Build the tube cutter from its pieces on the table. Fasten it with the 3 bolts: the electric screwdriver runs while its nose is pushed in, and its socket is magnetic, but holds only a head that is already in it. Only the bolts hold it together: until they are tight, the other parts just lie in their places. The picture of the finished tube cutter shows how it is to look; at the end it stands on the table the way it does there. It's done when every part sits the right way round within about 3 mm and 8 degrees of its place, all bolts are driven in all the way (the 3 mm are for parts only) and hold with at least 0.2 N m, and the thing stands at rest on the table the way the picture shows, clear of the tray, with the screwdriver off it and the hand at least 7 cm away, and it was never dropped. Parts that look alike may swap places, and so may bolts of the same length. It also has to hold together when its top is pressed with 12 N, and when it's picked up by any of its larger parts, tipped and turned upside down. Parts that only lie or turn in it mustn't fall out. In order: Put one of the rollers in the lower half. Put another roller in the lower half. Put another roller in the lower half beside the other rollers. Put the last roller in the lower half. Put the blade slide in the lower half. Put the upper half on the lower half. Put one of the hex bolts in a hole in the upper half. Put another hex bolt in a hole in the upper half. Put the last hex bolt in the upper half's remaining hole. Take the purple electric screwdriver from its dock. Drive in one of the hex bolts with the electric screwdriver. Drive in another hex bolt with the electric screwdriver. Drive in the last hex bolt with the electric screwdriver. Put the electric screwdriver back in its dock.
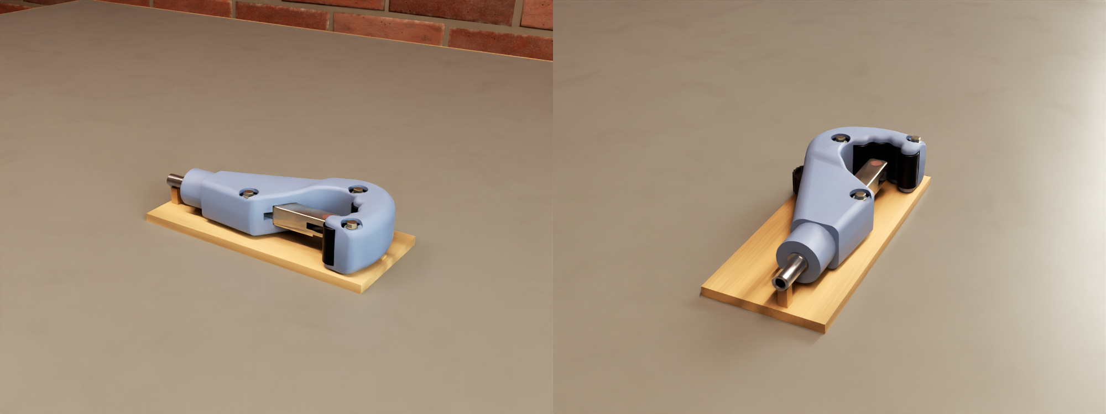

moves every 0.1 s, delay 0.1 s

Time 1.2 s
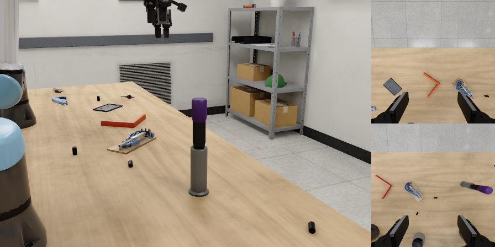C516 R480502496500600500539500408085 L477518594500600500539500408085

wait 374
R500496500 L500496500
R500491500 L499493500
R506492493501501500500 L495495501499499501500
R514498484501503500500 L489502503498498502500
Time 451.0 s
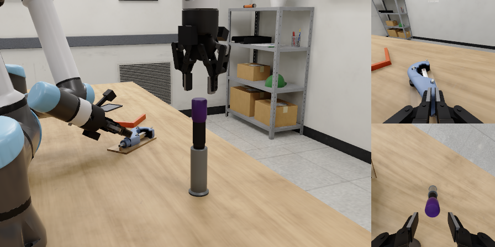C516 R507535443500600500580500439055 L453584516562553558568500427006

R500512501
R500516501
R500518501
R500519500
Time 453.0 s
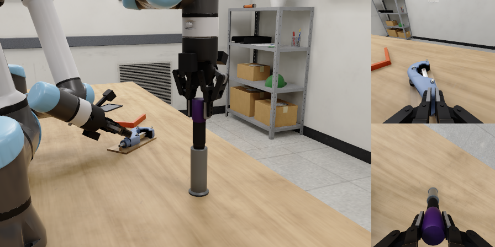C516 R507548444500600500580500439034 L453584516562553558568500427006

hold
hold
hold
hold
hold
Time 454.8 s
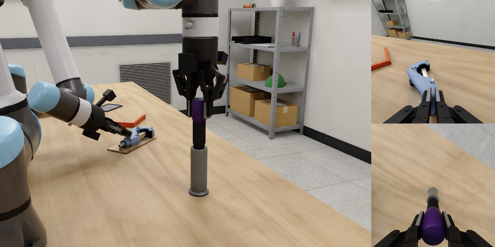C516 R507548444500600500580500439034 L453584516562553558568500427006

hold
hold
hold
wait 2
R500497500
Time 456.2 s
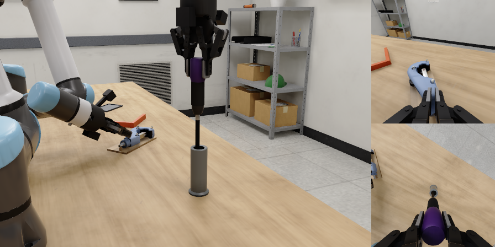C516 R506523444500600500580500439034 L453584516562553558568500427006

R495460516
R488463525
R482466531
R479468535
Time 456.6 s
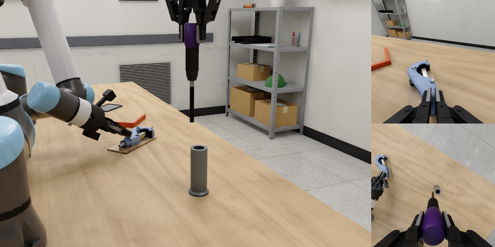C516 R502506452500600499580499439034 L453584516562553558568500427006

R479470537
R478474538
R477478538
R477485540
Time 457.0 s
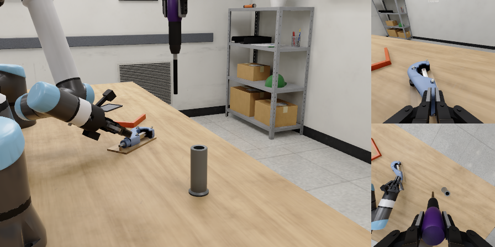C516 R492494468501600499580499439034 L453584516562553558568500427006

R476493543
R476505544
R477515544
R479524541
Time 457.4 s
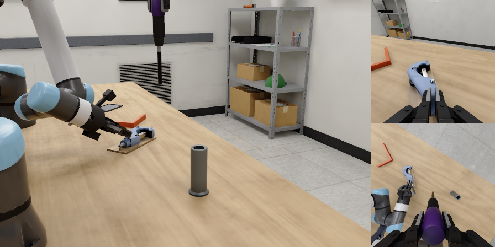C516 R481493486500600499580499439034 L453584516562553558568500427006

R480530539
R482534535
R483536532
R482537532
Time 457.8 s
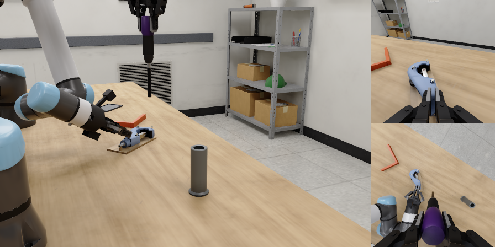C516 R473507503500600499580499439034 L453584516562553558568500427006

R482536532
R482535530
R480538529
R484536523
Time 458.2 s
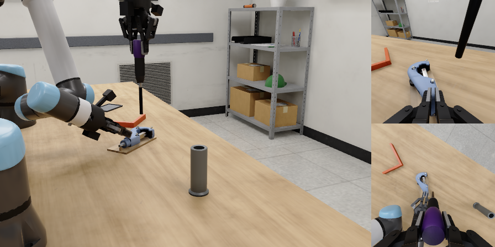C516 R465523517500600499580499439034 L453584516562553558568500427006

R488533517
R494523509
R498515502501500500500
R501507500
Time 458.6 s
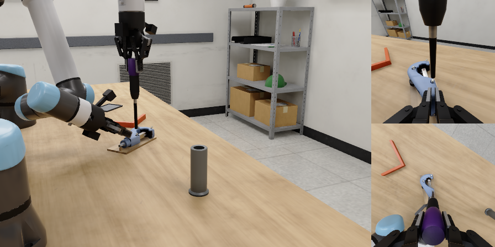C516 R460536523500600499580500439034 L453584516562553558568500427006

hold
hold
hold
hold
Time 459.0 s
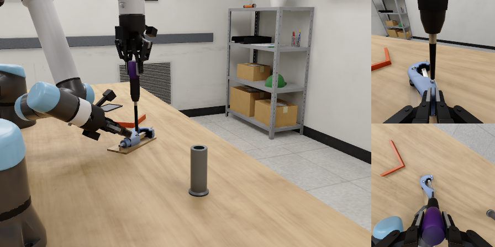C516 R460537523500600500580500439034 L453584516562553558568500427006

hold
hold
hold
hold
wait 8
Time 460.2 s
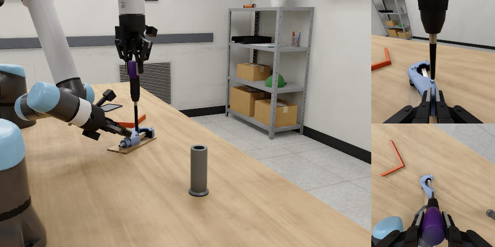C516 R460537523500600500580500439034 L453584516562553558568500427006

hold
hold
hold
hold
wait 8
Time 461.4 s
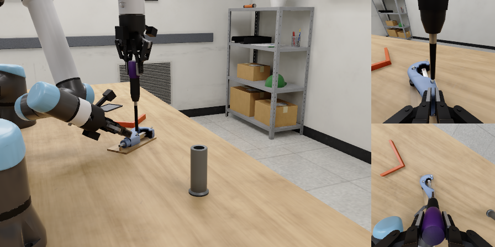C516 R460537523500600500580500439034 L453584516562553558568500427006

hold
hold
hold
hold
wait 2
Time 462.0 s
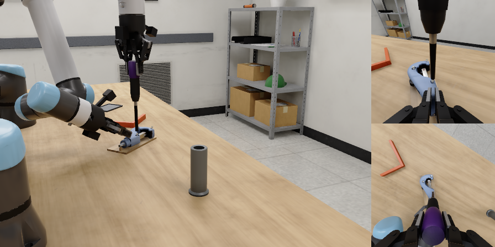C516 R460537523500600500580500439034 L453584516562553558568500427006

hold
hold
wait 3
L501502500
hold
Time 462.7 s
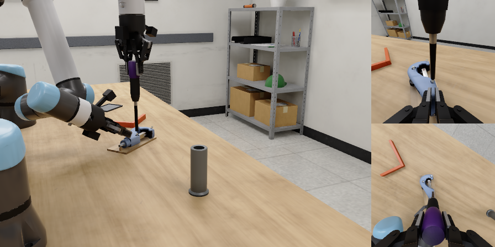C516 R460537523500600500580500439034 L453584516562553558568500427006

hold
hold
hold
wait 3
L500503501
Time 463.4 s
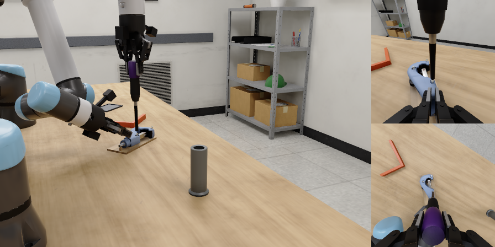C516 R460537523500600500580500439034 L453584516562553558568500427006

R500501500
R500503500
hold
R501501501
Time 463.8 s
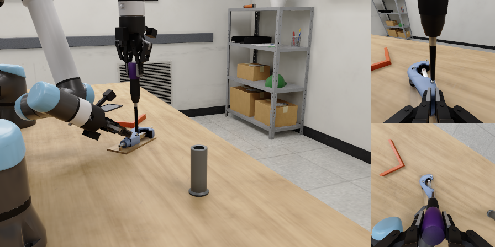C516 R460538523500600500580500439034 L453584516562553558568500427006

R501501500
R500502499
hold
R500500500
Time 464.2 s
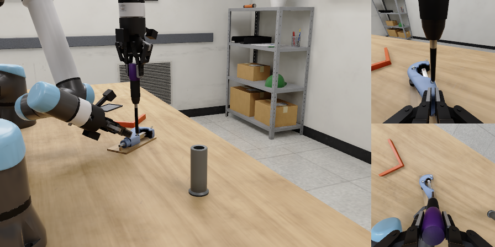C516 R461539523500600500580500439034 L453584516562553558568500427006

R500500500
R500501500 L500502500
R500502500
hold
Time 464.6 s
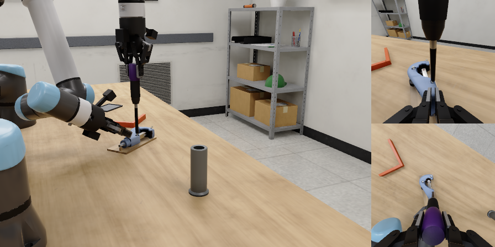C516 R461539523500600500580500439034 L453584516562553558568500427006

R500503500
hold
hold
L500503501
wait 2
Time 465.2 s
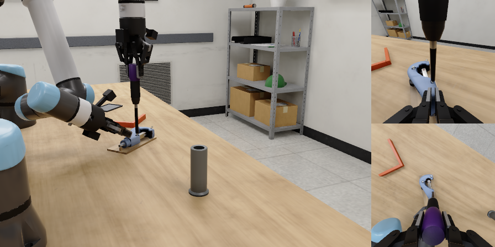C516 R461539523500600500580500439034 L453584516562553558568500427006

hold
hold
hold
hold
hold
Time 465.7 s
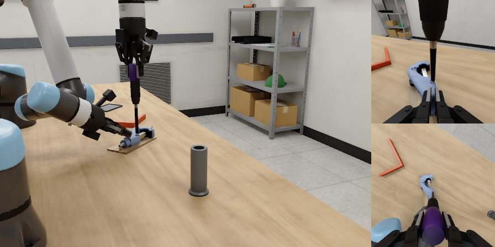C516 R461539523500600500580500439034 L453584516562553558568500427006

L500502500
hold
hold
L500503500
hold
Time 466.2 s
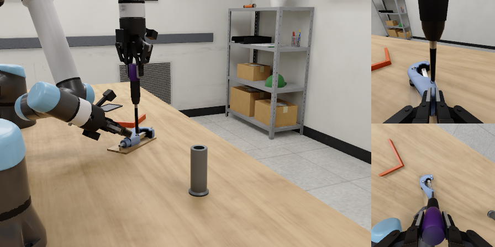C516 R461539523500600500580500439034 L453584516562553558568500427006

hold
hold
L500502501
hold
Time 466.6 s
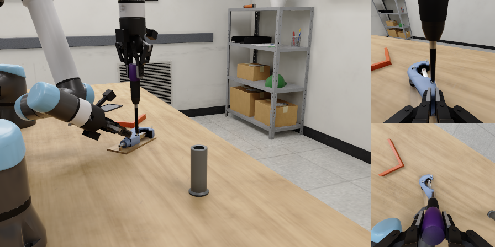C516 R461539523500600500580500439034 L453584516562553558568500427006

hold
R499503500
R499504500
L500503500
R500504499
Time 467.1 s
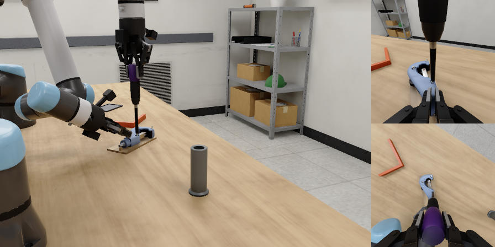C516 R460539523500600500580500439034 L453584516562553558568500427006

R500505499
hold
R500503500 L500502501
R500504500
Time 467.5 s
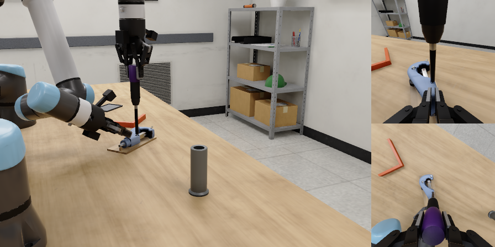C516 R461540523500600500580500439034 L453584516562553558568500427006

R500505500
hold
R500504499 L500503500
hold
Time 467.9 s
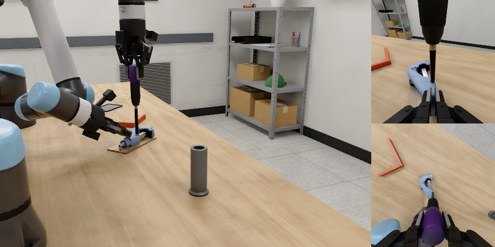C516 R461540523500600500580500439034 L453584516562553558568500426006

R500505499
hold
hold
L500502501
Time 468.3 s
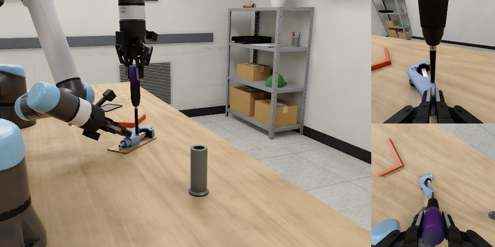C516 R461541523500600500580500439034 L453584516562553558568500427006

R500505500
hold
hold
L500503500
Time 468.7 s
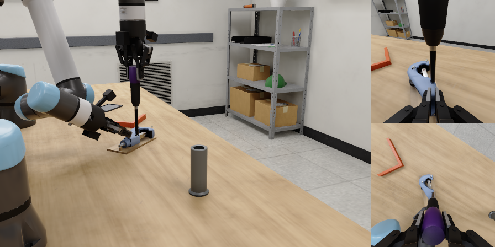C516 R461541523500600500580500439034 L453584516562553558568500426006

hold
R499505499
hold
hold
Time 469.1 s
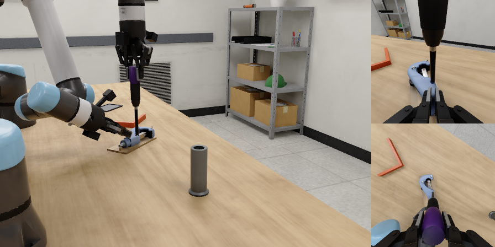C516 R461541523500600500580500439034 L453584516562553558568500427006

R500505500
hold
hold
hold
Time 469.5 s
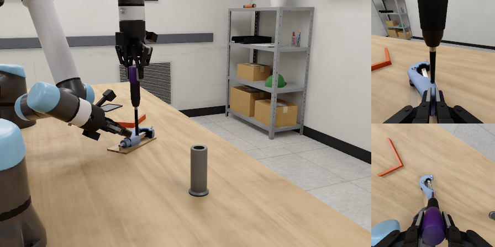C516 R461541523500600500580500439034 L453584516562553558568500427006

hold
hold
R500505500
hold
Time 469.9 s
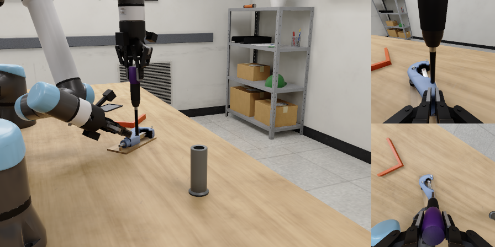C516 R461541523500600500580500439034 L453584516562553558568500427006

hold
R500505499 L500502501
hold
hold
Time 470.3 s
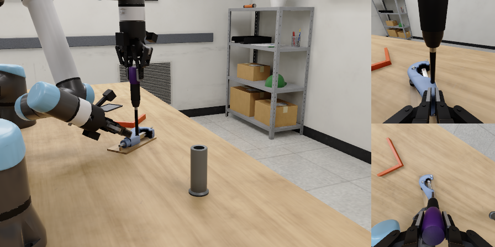C516 R461541523500600500580500439034 L453584516562553558568500427006

hold
L500503500
hold
hold
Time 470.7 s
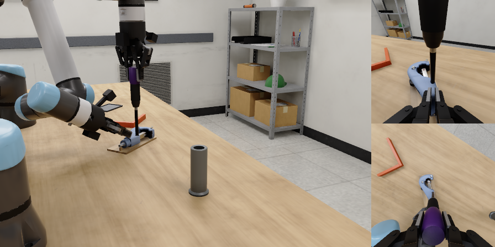C516 R461541523500600500580500439034 L453584516562553558568500427006

R500505500
hold
hold
hold
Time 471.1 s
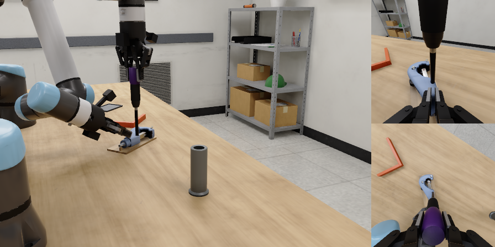C516 R461542523500600500580500439034 L453584516562553558568500427006

hold
hold
hold
R500505499
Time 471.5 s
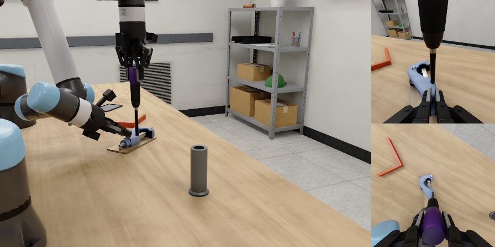C516 R461542523500600500580500439034 L453584516562553558568500427006

hold
hold
hold
hold
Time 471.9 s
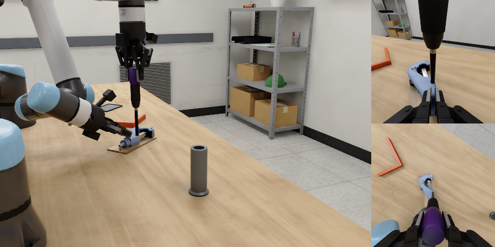C516 R461542523500600500580500439034 L453584516562553558568500427006

R500505500
hold
hold
hold
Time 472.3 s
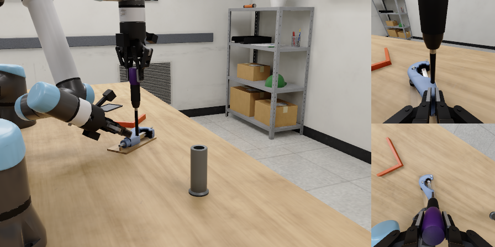C516 R461542523500600500580500439034 L453584516562553558568500427006

hold
hold
hold
R500505500
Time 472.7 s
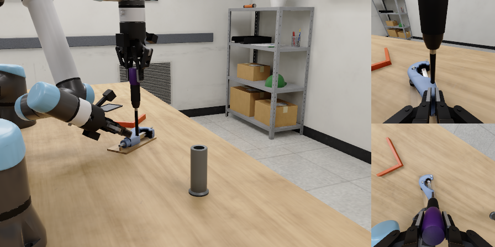C516 R461542523500600500580500440034 L453584516562553558568500427006

hold
hold
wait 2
R500505499
hold
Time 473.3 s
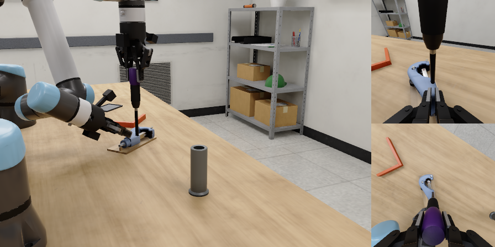C516 R461542523500600500580500440034 L453584516562553558568500427006

hold
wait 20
R500502500
R500499500
R500497500
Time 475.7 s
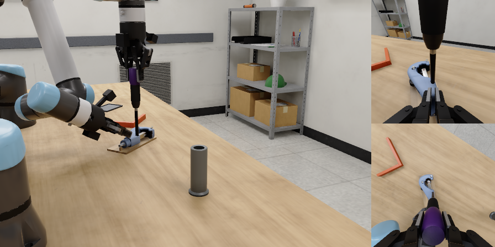C516 R461542523500600500580500439034 L453584516562553558568500427006

R500495500
R500492500
R499489500
R499490500
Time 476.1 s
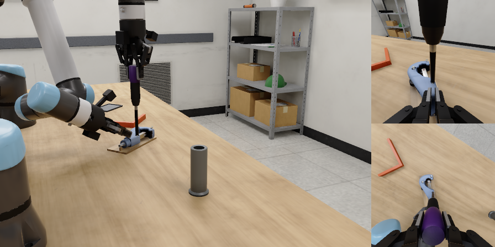C516 R461540523500600500580500439034 L453584516562553558568500427006

R501491502
R503492505
R506495509
R511498516
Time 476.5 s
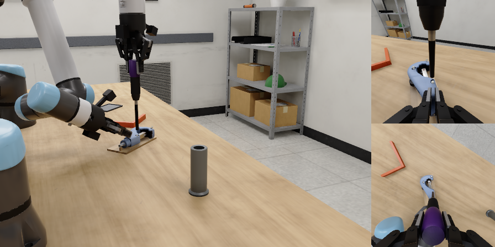C516 R461536524500600500580500439034 L453584516562553558568500427006

R515500522
R517502524 L500502501
R516502523
R513501519
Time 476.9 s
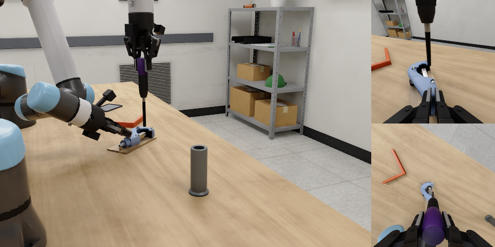C516 R467536532500600500580500439034 L453584516562553558568500427006

R509499513 L500503500
R504499506
hold
R500499500
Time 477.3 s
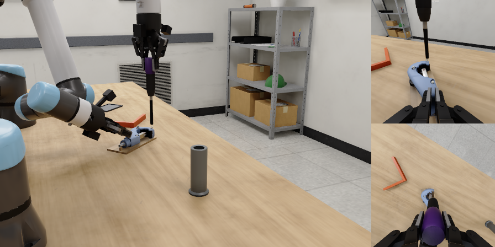C516 R471536538500600500580500439034 L453584516562553558568500427006

hold
hold
hold
hold
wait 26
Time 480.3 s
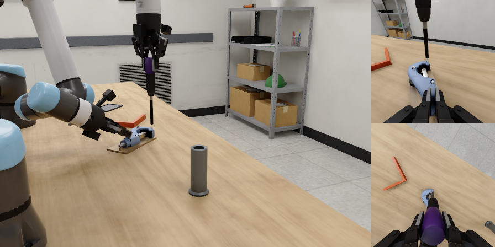C516 R471536538500600500580500439034 L453584516562553558568500427006

hold
hold
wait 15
R500501501
R500503501
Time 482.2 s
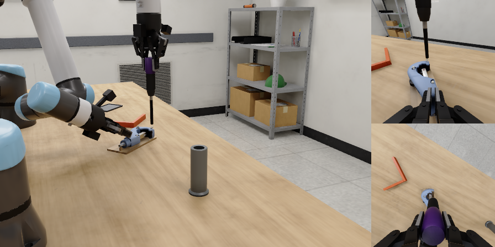C516 R471536538500600500580500439034 L453584516562553558568500427006

R500503501
R501502500
R501501500
R500501501
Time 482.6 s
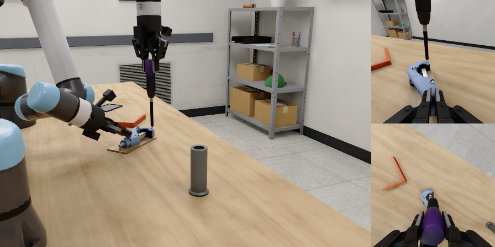C516 R471538539500600500580500439034 L453584516562553558568500427006

hold
R500501500
hold
R499501500
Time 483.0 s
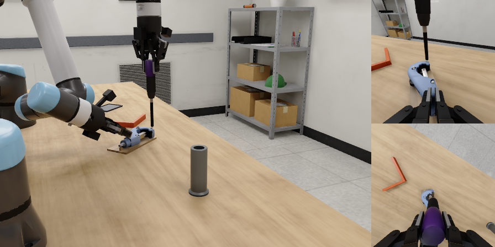C516 R471538539500600500580500439034 L453584516562553558568500427006

hold
R500502500
R500503500
hold
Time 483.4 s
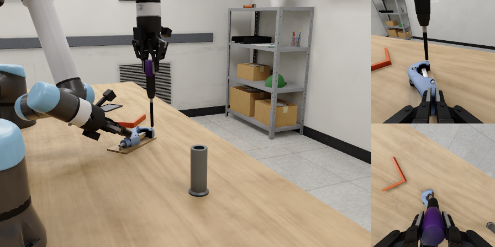C516 R471538539500600500580500439034 L453584516562553558568500427006

hold
hold
hold
hold
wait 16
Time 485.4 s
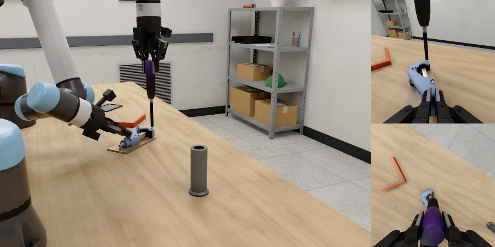C516 R471538539500600500580500439034 L453584516562553558568500427006

R500503500
R500504500
R500505500
hold
R500504499
